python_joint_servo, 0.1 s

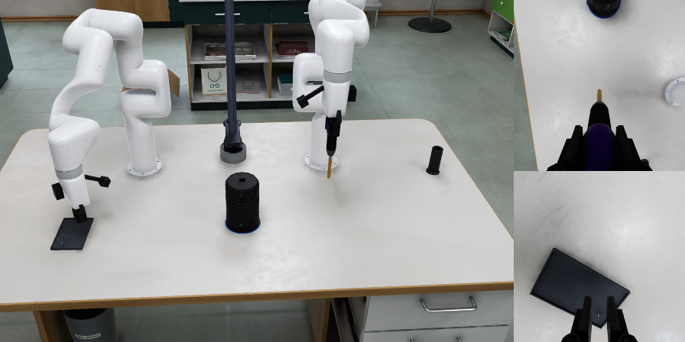R joints -4 1 -16 140 1 39 -141, 442 -473 94, -1 1 -100, 87 49 0, 16. L joints 3 -26 3 122 1 84 99, 400 284 350, 0 0 -100, -100 -5 0, 35. Camera 1772 -23 1119, -83 5 -56, 6 100 0
right.servo_j([-0.073, 0.024, -0.287, 2.440, 0.018, 0.686, -2.453])
right.gripper.move(0.016)
left.servo_j([0.056, -0.455, 0.061, 2.125, 0.025, 1.471, 1.729])
left.gripper.move(0.035)

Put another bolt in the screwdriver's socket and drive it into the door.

right.servo_j([-0.097, 0.060, -0.307, 2.419, 0.036, 0.663, -2.518])
left.servo_j([0.056, -0.455, 0.061, 2.122, 0.024, 1.473, 1.730])
left.gripper.move(0.000)
